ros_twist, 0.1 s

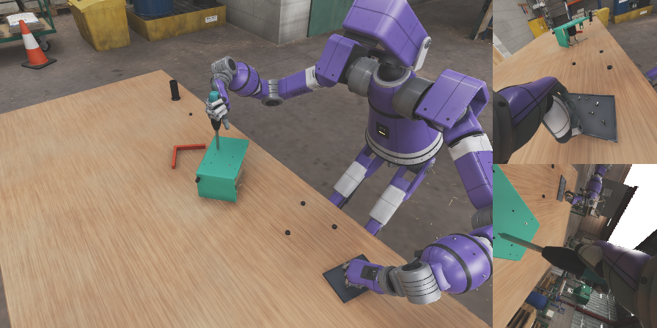R 585 -308 291, 94 11 -33, -11 99 0, 0, tips 65 96 78, 21 38 86, 5 32 78, -11 24 59. L 469 284 25, -26 -10 -96, -38 92 1, 3, tips 18 -34 106, 19 -61 108, 6 -43 74, -10 -40 66. Base. Camera 998 475 845, -45 -61 -65, -80 60 0

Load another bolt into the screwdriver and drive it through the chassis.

right_twist: {linear: {x: 0.000, y: 0.000, z: 0.000}, angular: {x: 0.00, y: 0.00, z: 0.00}}
right_gripper: {position: 0.000}
right_thumb: {thumb_x: 0.000, thumb_y: 0.000, thumb_z: 0.000}
right_index: {index_x: 0.000, index_y: 0.000, index_z: 0.000}
right_middle: {middle_x: 0.000, middle_y: 0.000, middle_z: 0.000}
right_ring: {ring_x: 0.000, ring_y: 0.000, ring_z: 0.000}
left_twist: {linear: {x: 0.000, y: 0.000, z: 0.000}, angular: {x: 0.00, y: 0.00, z: 0.00}}
left_gripper: {position: 0.003}
left_thumb: {thumb_x: 0.000, thumb_y: 0.000, thumb_z: 0.000}
left_index: {index_x: 0.000, index_y: 0.000, index_z: 0.000}
left_middle: {middle_x: 0.000, middle_y: 0.000, middle_z: 0.000}
left_ring: {ring_x: 0.000, ring_y: 0.000, ring_z: 0.000}
cmd_vel: {linear: {x: 0.000, y: 0.000}, angular: {z: 0.00}}
